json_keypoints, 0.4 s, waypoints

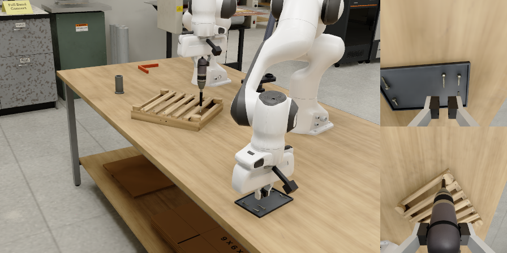R 437 189 272, 0 1 -100, 100 0 0, 35. L 588 748 50, 0 0 -100, 100 7 0, 10. Camera 1286 1488 658, -49 -79 -38, -86 52 3
{"right": {"points": [436.9, 188.0, 391.9, 409.7, 189.5, 271.9, 464.3, 189.5, 271.9]}, "left": {"points": [588.4, 748.4, 169.6, 603.3, 749.1, 49.6, 573.2, 747.0, 49.6]}}

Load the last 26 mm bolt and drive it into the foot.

{"right": {"points": [437.2, 184.6, 381.8, 427.3, 186.0, 261.8, 447.3, 186.0, 261.8]}, "left": {"points": [588.3, 749.8, 145.1, 608.1, 751.1, 25.0, 568.1, 747.8, 25.1]}}
